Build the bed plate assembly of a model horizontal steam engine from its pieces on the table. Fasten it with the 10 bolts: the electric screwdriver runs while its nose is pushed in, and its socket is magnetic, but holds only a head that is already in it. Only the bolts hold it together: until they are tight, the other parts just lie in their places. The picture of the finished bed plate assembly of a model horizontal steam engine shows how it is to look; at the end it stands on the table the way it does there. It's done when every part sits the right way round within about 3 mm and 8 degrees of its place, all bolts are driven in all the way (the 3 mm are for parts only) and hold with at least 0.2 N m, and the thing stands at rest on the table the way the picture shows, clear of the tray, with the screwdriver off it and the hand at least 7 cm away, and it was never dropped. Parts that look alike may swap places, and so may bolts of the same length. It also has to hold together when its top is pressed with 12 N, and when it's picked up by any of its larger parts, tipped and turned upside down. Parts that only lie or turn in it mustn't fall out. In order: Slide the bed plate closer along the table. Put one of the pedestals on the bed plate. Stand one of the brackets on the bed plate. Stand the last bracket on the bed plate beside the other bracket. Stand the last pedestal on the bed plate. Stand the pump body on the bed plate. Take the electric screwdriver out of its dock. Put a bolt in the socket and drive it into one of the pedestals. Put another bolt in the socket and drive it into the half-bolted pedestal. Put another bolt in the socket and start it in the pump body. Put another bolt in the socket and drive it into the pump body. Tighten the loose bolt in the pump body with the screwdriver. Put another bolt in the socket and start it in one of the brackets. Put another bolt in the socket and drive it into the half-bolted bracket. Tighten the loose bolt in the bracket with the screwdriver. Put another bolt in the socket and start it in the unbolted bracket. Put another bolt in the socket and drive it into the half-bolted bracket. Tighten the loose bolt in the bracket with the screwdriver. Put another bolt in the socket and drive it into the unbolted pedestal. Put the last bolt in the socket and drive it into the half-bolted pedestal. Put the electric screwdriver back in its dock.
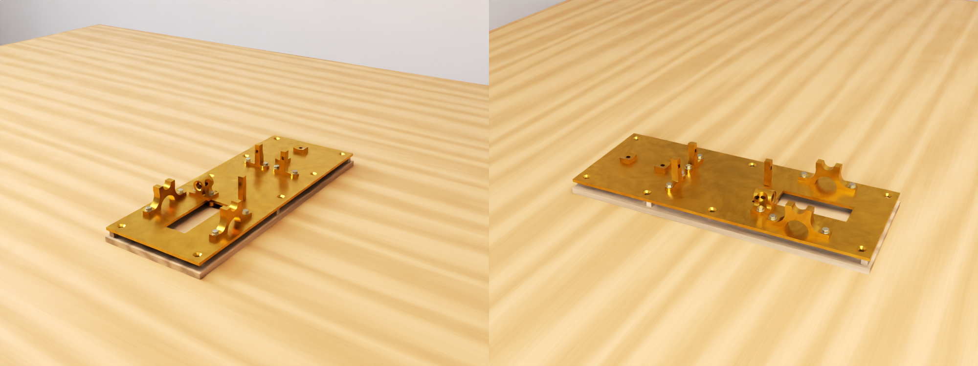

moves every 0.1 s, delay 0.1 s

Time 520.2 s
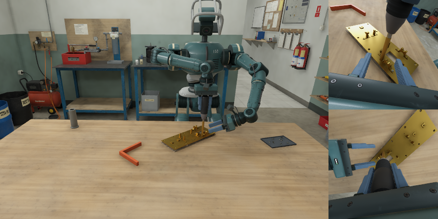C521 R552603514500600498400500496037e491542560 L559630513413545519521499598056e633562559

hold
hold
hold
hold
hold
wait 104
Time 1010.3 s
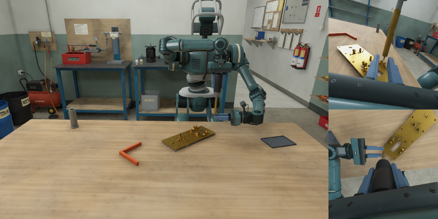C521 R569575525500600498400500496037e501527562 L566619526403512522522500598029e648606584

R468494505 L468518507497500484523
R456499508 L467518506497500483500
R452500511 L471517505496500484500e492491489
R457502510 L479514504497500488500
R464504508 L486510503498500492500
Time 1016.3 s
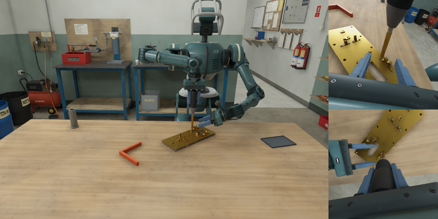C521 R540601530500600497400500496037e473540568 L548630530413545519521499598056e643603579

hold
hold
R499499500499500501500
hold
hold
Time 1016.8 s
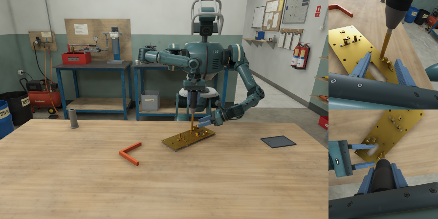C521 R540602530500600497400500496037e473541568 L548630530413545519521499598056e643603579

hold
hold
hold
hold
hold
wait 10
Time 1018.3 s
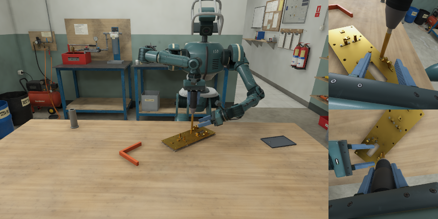C521 R540602530500600498400500496037e473541568 L548630530413545519521499598056e643603579

hold
hold
hold
hold
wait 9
R500499500
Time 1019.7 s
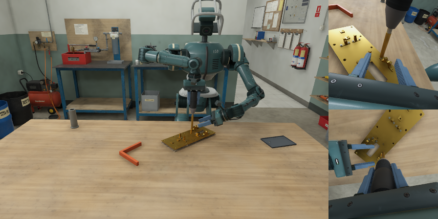C521 R540602530500600497400500496037e473541568 L548630530413545519521499598056e643603579

R501499500
hold
hold
R500500500
R500501500
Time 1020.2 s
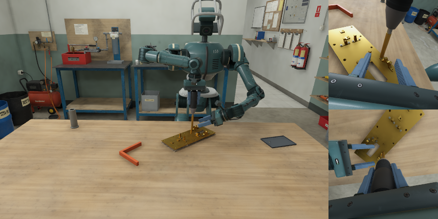C521 R540602530500600498400500496037e473541568 L548630530413545519521499598056e643603579

R500501500
hold
hold
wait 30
R500501499
R500503499
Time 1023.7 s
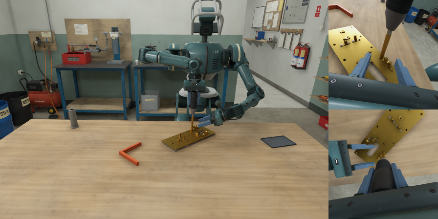C521 R540602530500600498400500496037e473541568 L548630530413545519521499598056e643603579

R501505500
R500507500
R500507500
R500506500
R500506500
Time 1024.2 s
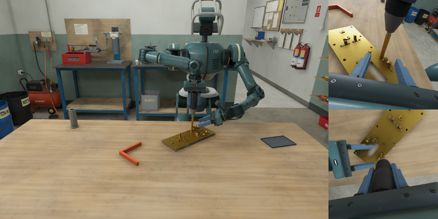C521 R540603530500600497400499496037e473541567 L548630530413545519521500598056e643603579

hold
R499505500
hold
hold
R500505499
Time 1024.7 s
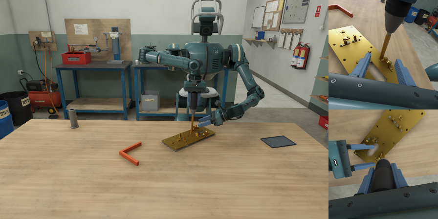C521 R540603530500600497400500496037e473541567 L548630530413545519521500598056e643603579

hold
hold
R500506500
hold
hold
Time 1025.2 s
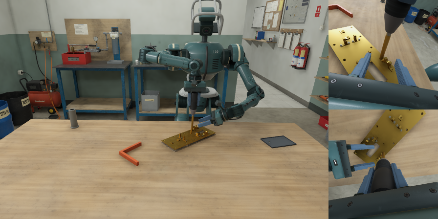C521 R540604530500600498400499496037e473542567 L548630530413545519521500598056e643603579

R500506500
hold
hold
hold
hold
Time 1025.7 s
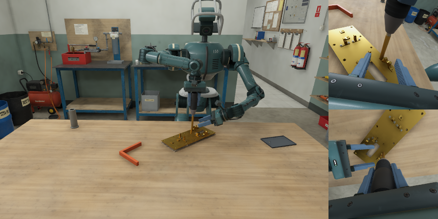C521 R540604530499600497400499496037e473542567 L548630530413545519521500598056e643603579

hold
hold
hold
hold
hold
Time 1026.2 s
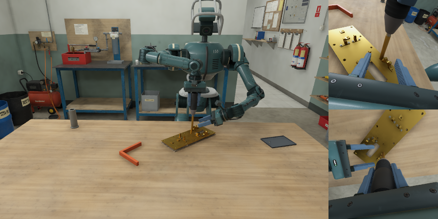C521 R540604530499600497400499496037e473542567 L548630530413545519521500598056e643603579

R500506500
hold
hold
hold
R500506500
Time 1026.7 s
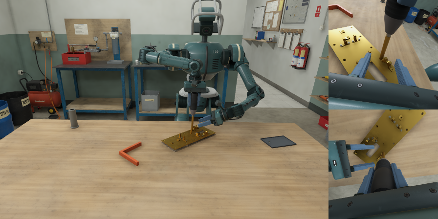C521 R540604530499600497400499496037e473542567 L548630530413545519521500598056e643603579

hold
hold
hold
hold
hold
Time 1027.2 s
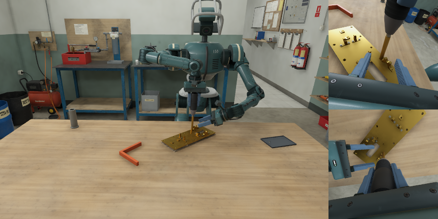C521 R540604530499600497400499496037e473542567 L548630530413545519521500598056e643603579

hold
hold
hold
hold
hold
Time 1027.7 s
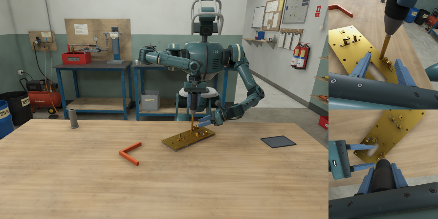C521 R540604530499600497400499496037e473542567 L548630530413545519521500598056e643603579

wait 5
R500502499
R499500500
R499499500
R499500500
hold
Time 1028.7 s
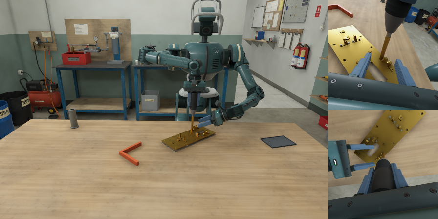C521 R540603530500600497400500496037e473542568 L548630530413545519521499598056e643603579

R500501500
hold
hold
hold
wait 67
R499496500 L503500499499502498500
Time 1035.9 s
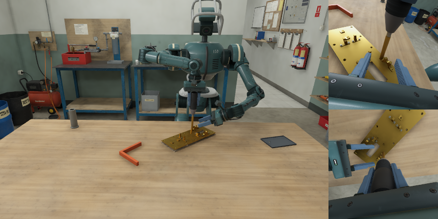C521 R540603530500600497400500496037e473541568 L548630530413545519521499598056e643603579

R499487501e499491502 L509499497499506495500
R499473501 L516498495497510492492
R500463501 L524497493496514489500
R500459500 L532497490494517486485
R500458499 L537496487492521484500
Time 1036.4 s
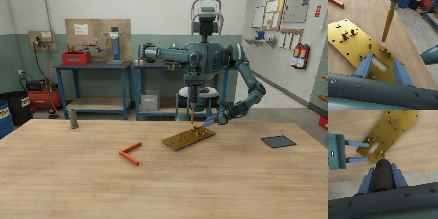C521 R540589531500600497400500496037e473535569 L558629526427560533541501591041e641593571

R509463498 L540497486491523483493
R523472494e523484494 L541496486489523483500
R537484491 L543497487487523484493
R545494491 L544498488486523485500
R545500493 L544499488484523487492
